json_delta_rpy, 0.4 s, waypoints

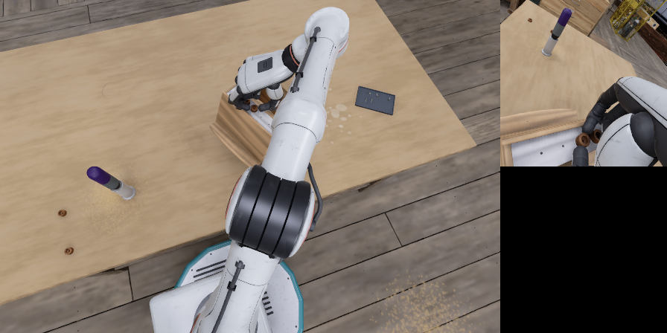R 592 -255 191, 2 4 -100, 34 94 4, 11, tips 25 43 154, 25 87 156, 9 64 89, -14 61 79, -31 59 72. Base. Camera 196 -93 838, 32 -13 -94, -32 -95 3

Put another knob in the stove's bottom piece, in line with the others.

{"arm": {"position": {"x": 1.9, "y": 8.5, "z": 30.1}, "rotation": {"roll": -0.1, "pitch": 0.1, "yaw": 0.1}, "grip": 0.12, "thumb": {"thumb_x": 0.3, "thumb_y": -1.7, "thumb_z": 0.0}, "index": {"index_x": -1.0, "index_y": 5.0, "index_z": 1.0}, "middle": {"middle_x": 0.0, "middle_y": -0.5, "middle_z": 1.0}, "ring": {"ring_x": -0.2, "ring_y": 0.4, "ring_z": -0.6}, "little": {"little_x": 0.7, "little_y": -0.4, "little_z": 0.0}}, "base": {"forward": 0.0, "left": -0.1, "turn_left": 0.0}}
